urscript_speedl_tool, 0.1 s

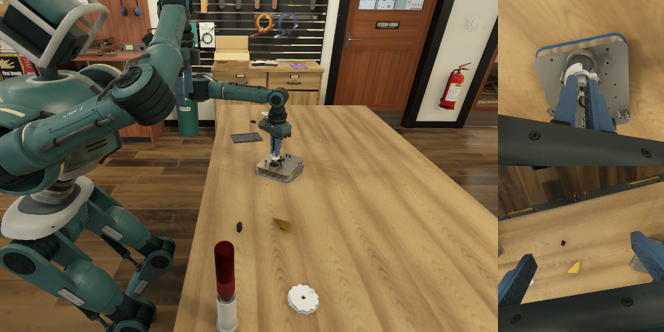R -169 217 760, 0 100 0, -2 0 100, 110. L 107 495 975, 0 100 1, -58 0 82, 11. Base. Camera 605, 1 50 87, 100 -1 0

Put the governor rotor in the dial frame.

speedl(in_tool([0.000, 0.000, 0.000, 0.00, 0.00, 0.00]), a=5) # right
rq_move(0) # right
speedl(in_tool([0.000, 0.001, 0.026, 0.00, 0.00, 0.09]), a=5) # left
rq_move(254) # left
set_base([0.000, 0.000, 0.00])
